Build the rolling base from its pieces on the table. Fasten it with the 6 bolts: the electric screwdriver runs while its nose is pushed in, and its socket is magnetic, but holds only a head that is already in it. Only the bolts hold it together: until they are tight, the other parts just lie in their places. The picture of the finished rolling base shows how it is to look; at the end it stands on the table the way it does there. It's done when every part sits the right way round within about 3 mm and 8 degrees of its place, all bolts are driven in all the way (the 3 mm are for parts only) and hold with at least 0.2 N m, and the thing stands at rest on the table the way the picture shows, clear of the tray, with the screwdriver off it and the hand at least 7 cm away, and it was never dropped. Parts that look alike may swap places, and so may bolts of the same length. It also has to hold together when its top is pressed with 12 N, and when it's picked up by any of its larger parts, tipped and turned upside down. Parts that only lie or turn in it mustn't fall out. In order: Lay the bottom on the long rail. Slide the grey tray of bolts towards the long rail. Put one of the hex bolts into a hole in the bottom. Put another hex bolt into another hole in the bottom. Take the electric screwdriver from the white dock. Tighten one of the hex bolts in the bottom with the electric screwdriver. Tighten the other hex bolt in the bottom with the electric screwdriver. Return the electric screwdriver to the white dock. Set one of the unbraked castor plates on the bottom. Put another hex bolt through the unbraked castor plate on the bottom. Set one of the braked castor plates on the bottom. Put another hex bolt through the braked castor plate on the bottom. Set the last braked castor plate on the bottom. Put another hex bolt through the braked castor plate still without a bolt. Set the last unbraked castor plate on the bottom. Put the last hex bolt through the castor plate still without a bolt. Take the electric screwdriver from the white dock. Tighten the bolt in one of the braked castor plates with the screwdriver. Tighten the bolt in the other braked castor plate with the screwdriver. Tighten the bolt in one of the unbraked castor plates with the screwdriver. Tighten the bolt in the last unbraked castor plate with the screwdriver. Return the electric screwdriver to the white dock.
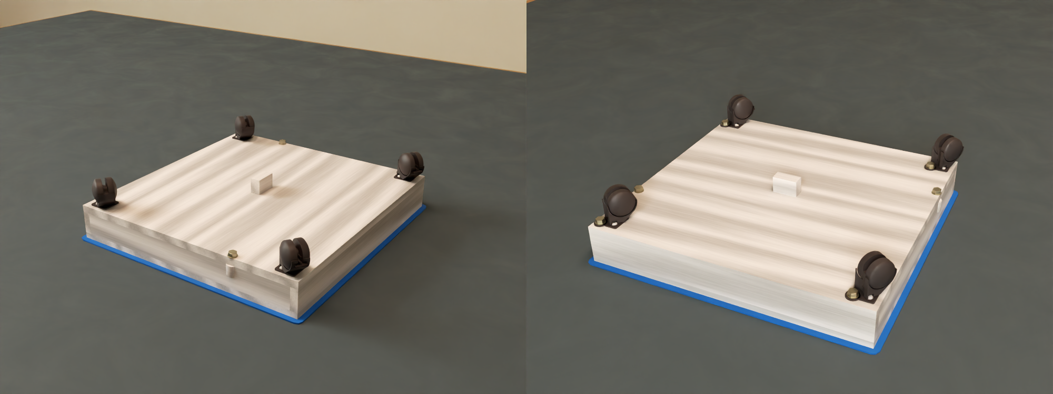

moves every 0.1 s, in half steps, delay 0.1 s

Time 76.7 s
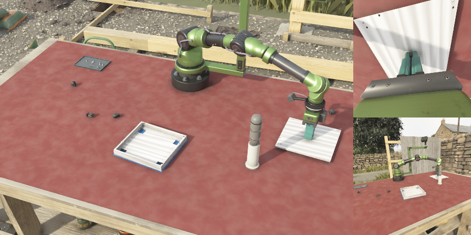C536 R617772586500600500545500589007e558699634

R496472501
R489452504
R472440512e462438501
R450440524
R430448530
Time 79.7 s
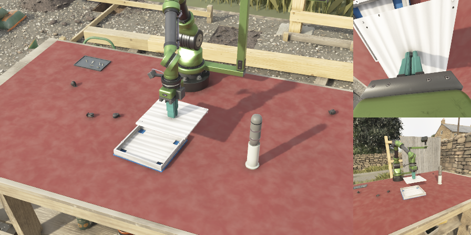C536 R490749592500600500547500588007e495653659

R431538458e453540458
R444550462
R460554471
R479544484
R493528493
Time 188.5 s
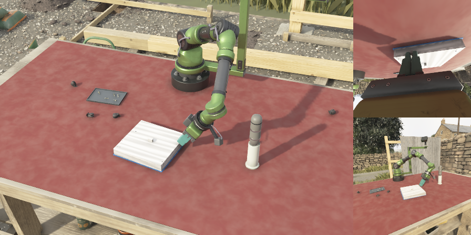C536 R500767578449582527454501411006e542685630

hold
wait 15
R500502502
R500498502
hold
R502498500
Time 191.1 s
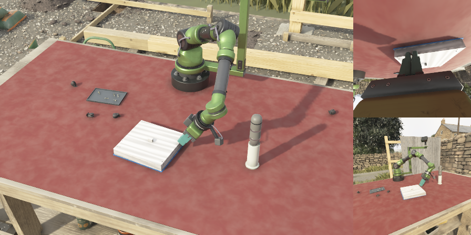C536 R500767578449582527454501411006e542685631

R500506500
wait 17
R498506500
R500506502
hold
hold
R502506500
hold
R500506498
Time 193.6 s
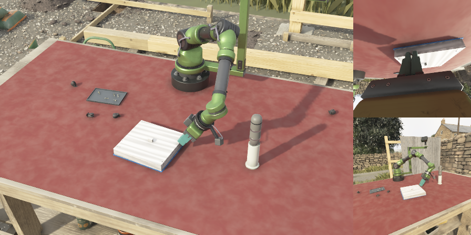C536 R500767578449581527454501411006e542686631

hold
hold
R498506498
R496506501
R498504502
R499506504
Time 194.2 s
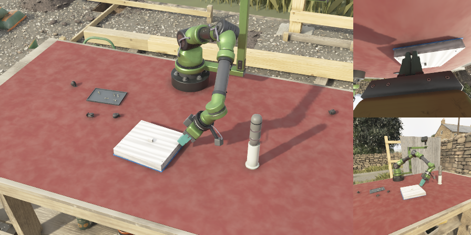C536 R500767578449582527454501411006e542686630

R499506506
R502502502
R502502500
R502504500500500498500
R502506500
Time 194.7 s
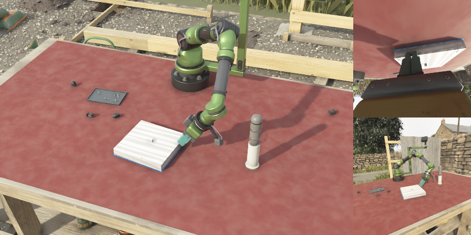C536 R500768578449582527454500411006e542686631

R500506500498498498500
R500506500
R502506500
R502506500498500498500
R502508500
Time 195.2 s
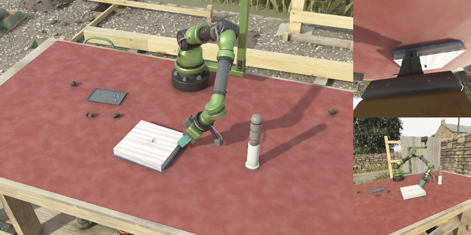C536 R500769578449582525455500411006e542685631

hold
R500506500
hold
R500504500
R500504500500500500500
R500500500
hold
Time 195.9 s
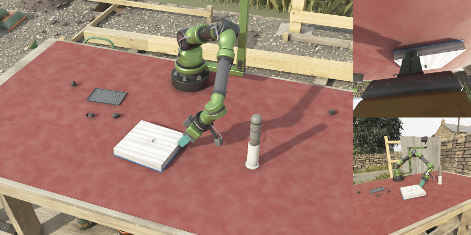C536 R500769578449583524455499411006e542685631

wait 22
R500500500500500500514
hold
hold
hold
hold
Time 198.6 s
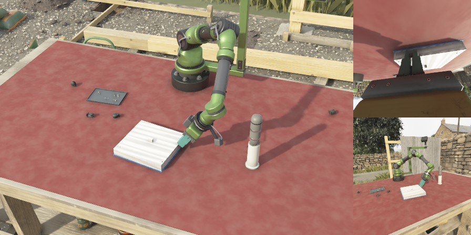C536 R500769578449583524455499411016e542685631

hold
hold
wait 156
R502496500
R504488497500500500508
R502474500497486493500
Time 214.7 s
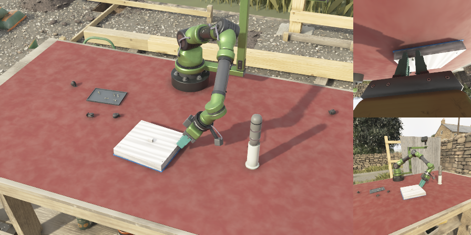C536 R500769578449583524455499411020e542685631

R495462505495464483500
R477464519493446473500
R458476535495432462500
R448486547498428460500
R445494551503430463500
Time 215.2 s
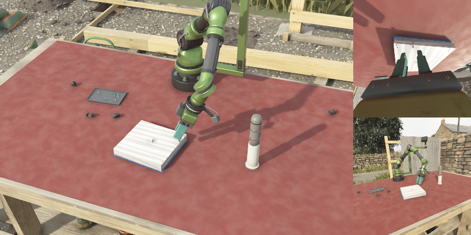C536 R495761582462593503492500400028e532665643

R445498551508434466500
R446500549512438467500
R445502551517438470500
R443502556519436472500
R442500560523432473500
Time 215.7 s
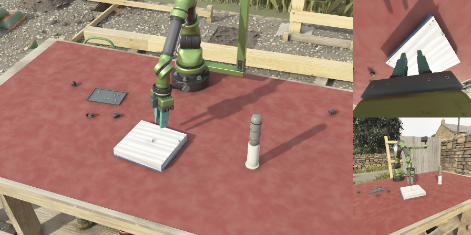C536 R480760597496600497553500415028e507654654

R439500567530428474500
R436502571535424479500
R437502575537424483500
R438502579541424488500
R438502581542422496500
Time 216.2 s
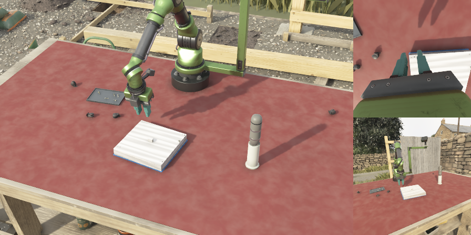C536 R463761615510595529595500468028e492659650

R438502583543420502500
R440502583542420508500
R442504580541422514500
R442506578538424519500
R445512574533426522500
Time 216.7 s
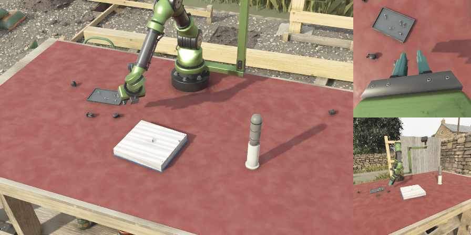C536 R447761638473576559591500540028e493661647

R450516567527430525500
R460518548519444523500
R475520527511462516500
R488516512506480509500
hold
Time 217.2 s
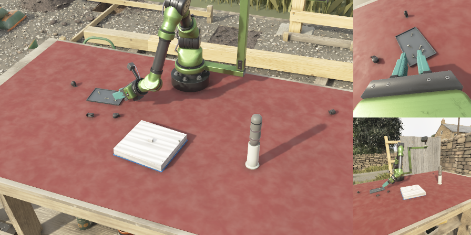C536 R435766654429553547556501583028e500663642

hold
hold
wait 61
R498502500500500500485
R494508503
R489514506
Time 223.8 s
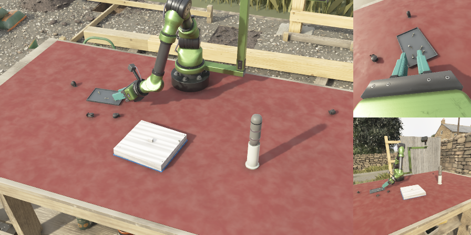C536 R434767655427551546554501584028e500664641

R487516507
R489516506
R491514506500502500500
R491512504
R493508503
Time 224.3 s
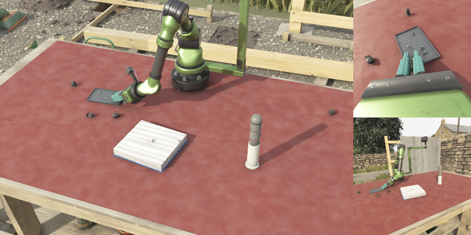C536 R431771656428551546554500584013e498668637

R494506503
hold
R500502502500500498487
hold
R500502500
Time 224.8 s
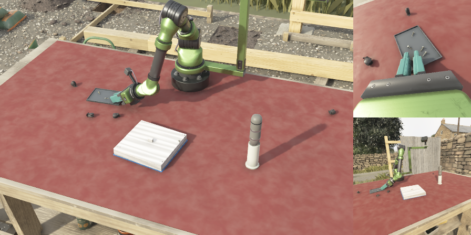C536 R430772657428552547555500584013e497669637

hold
hold
hold
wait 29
R500498500
R500492500
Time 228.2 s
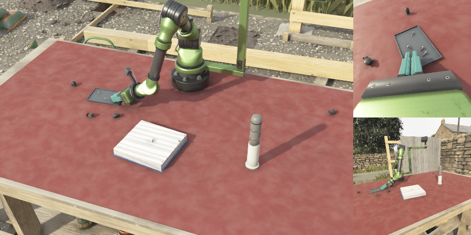C536 R430772657428552547555500584006e497669637

R502476491495502495500
R505456475489502484500
R511454451480504471500
R516466426474506462500
R519480407472506459500
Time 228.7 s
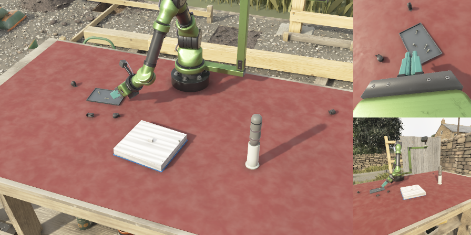C536 R432763649439568541557501582006e497658649

R522486400469504457500
R522490400469504457500
R521494398469506457500
R523496398467506457500
R523498396465504458500
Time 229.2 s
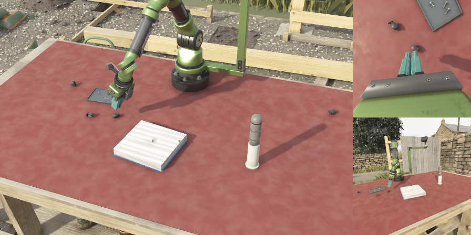C536 R438759618478596516562501579006e487656658

R523498396465504458500
R523498396465506458500
R522506400465506458500
R519518409465506458500
R513524430471506465500
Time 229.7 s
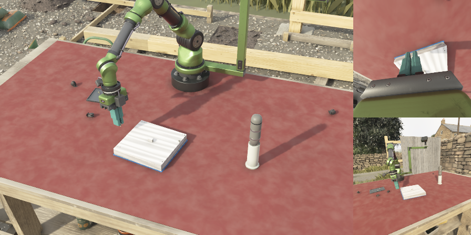C536 R443759592513598487565502576006e475663656

R505530460482504479500
R501528484490502490500
hold
R502504500
hold
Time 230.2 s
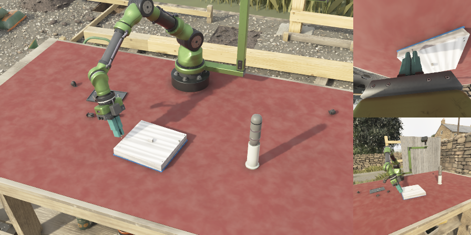C536 R444764584526593474567502574006e465670655

hold
hold
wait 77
R500504500
R500510500502500500500
R500512500
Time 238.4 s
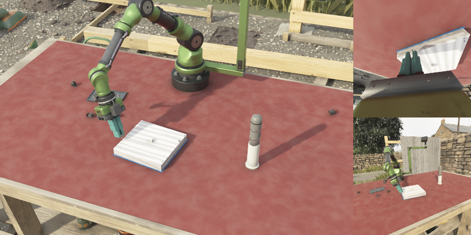C536 R444765584526593474567502574006e465671655

R500508500
R500506498
hold
R500504500
hold
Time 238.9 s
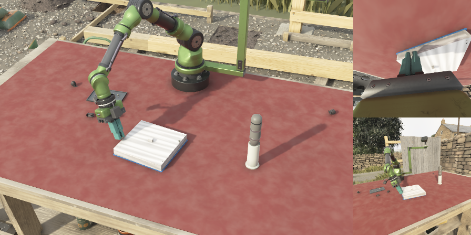C536 R444767584526593475567501574006e465672654

R500504500
hold
hold
hold
hold
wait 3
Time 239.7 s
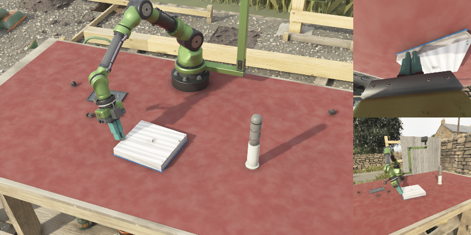C536 R444768584526593475567501574006e465672654

hold
hold
hold
hold
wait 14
R500504500
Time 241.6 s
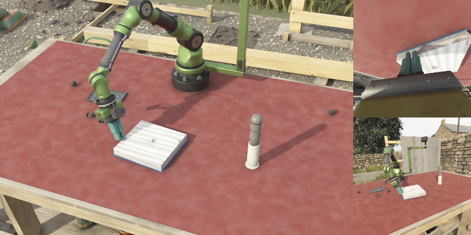C536 R444768584526593475567501574006e465672654

R500506500
R500506500
R500504500
hold
R500500500500500500514
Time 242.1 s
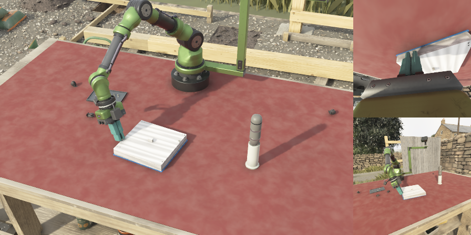C536 R444769584526593475567501574006e464673654

R500500500500500500508
hold
hold
hold
hold
hold
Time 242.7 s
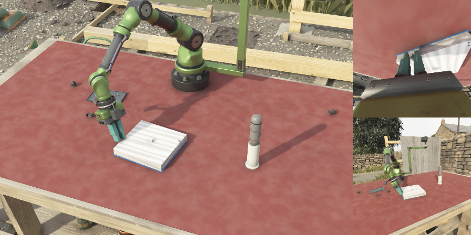C536 R444769584526593475567501574014e464673654

hold
hold
hold
hold
hold
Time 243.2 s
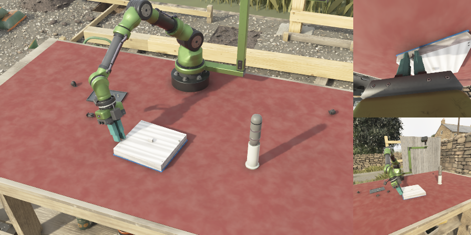C536 R444769584526593475567501574014e464673654

hold
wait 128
R498496502
R497488505500500500540
R504470501500502500540
R517450495502502502540
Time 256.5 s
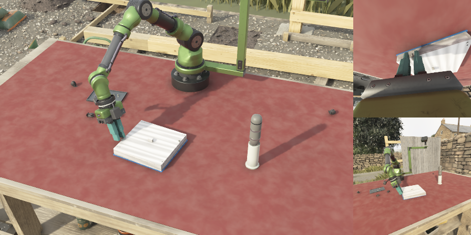C536 R444768585526593475567501574014e464672654

R542442484502502502540
R568446471502502502540
R583452464503504504535
R587456465503504504500
R589458465502504502500
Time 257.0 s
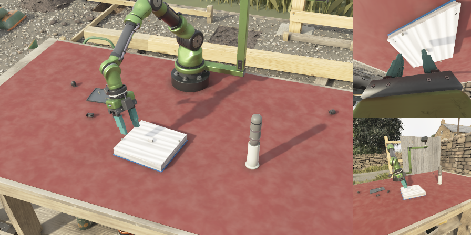C536 R458753579524594476570501572054e475664655

R589460465
R591460466502502502500
R592462468502504502500
R592462470502504502500
R592462472502502502500
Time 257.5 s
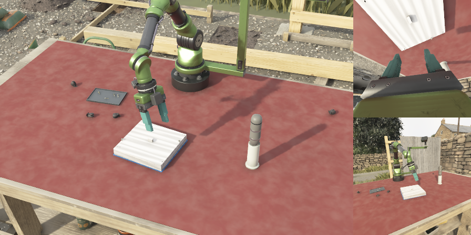C536 R483742569521595477572501569061e489659653

R595460474502502502500
R593462474502502502500
R591464475502504502500
R591464477502504502500
R594464478502502502500
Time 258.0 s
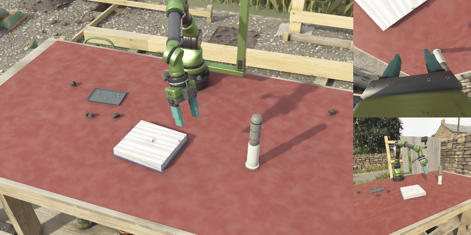C536 R509731562519596479574500567061e500658649

R596464480502502502500
R596464482502504502500
R594466482502504502500
R595466484502502502500
R597466488502502502500
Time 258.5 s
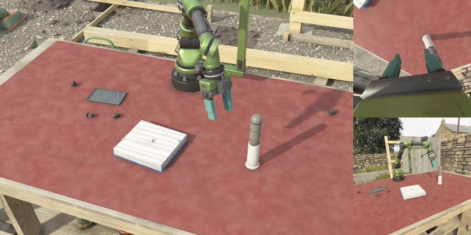C536 R535721556516597481576500565061e511661643

R596472490502504502500
R590478493502504502500
R572492494502504502500
R544510498
R522516498
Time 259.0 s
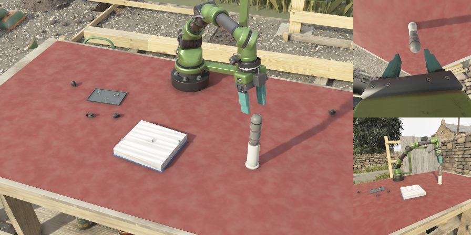C536 R560715554514598483578500562061e525671635

R508508499500500500500
hold
hold
hold
hold
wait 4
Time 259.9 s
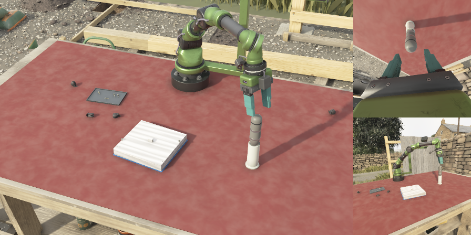C536 R562717553513598483578500562061e527672634

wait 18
R500502500500500500494
R500526500
R500554500
R500566500500500500504
R498562500
R498554500
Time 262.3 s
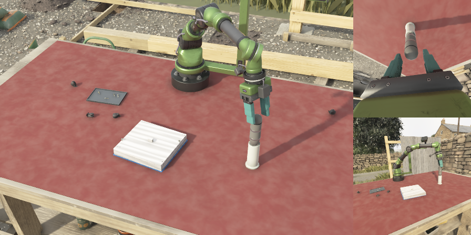C536 R563727553513598483578500562055e526671635

R500546500
R498540502
R498532502
R500518500
hold
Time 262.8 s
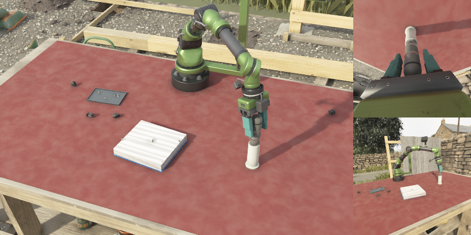C536 R562739553513598483578500562055e525672634

R498502500
R498500500500500500460
R500500500500500500460
R500500500500500500460
R500500500
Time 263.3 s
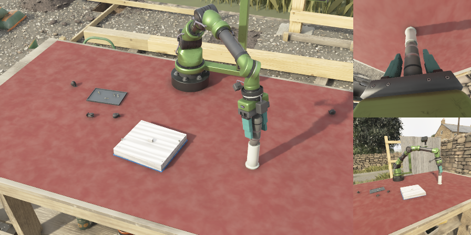C536 R562740553513598483578500562055e525672634

R500500500500500500460
R500500500500500500490
R500500500500500500490
R500500500500500500490
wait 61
R500496500
R500488500
R500472500
R500456500
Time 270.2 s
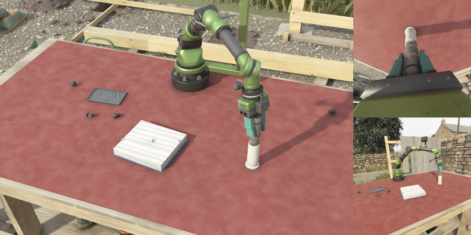C536 R562739554513598484578500562040e525672634

R500446500
R500444500
R500444500
R500446500
R500446498
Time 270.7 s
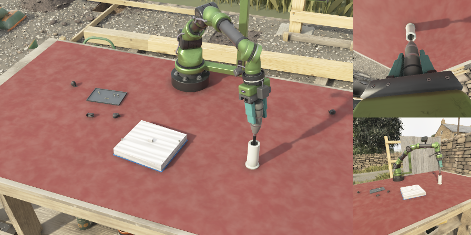C536 R562724554513598484578500562040e525671635

R500446498
R485446505
R456448516
R427462524
R409486534
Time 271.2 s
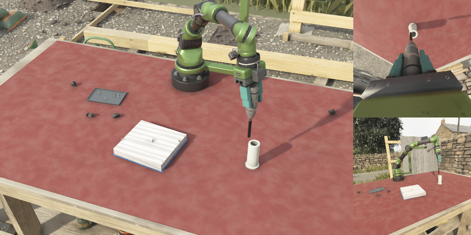C536 R555710556513598483578500562040e524669637

R401504537
R399512538
R401514537
R401514537
R401514537
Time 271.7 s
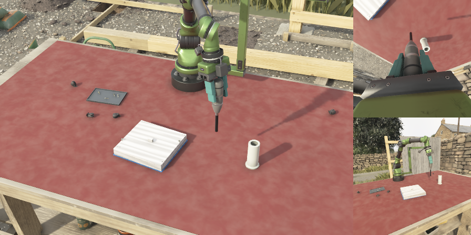C536 R528713566514598483578500562040e511655652

R401516537
R405522534
R412530531
R435534525
R464534515
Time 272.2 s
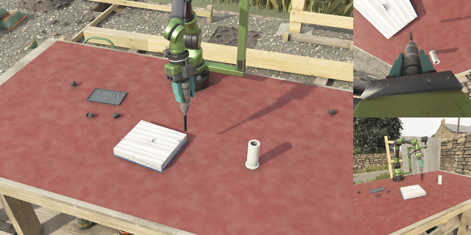C536 R503720576513598483578500562040e504651661

R485526507
hold
R500500500
R500498500
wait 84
R497502507
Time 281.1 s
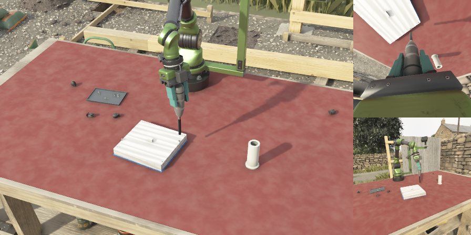C536 R500724577513598483578500562040e502651662

R492508514498500498500
R492512514494500499500
R496514509494500499500
R499514506496500499500
R499512506496500499500
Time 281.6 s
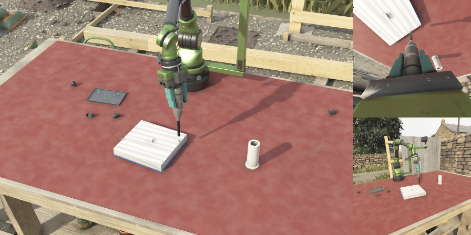C536 R498728580514597480578502562040e502649665

R499512506496500499500
R499510504496500499500
R498508502
R500506500
R502504500
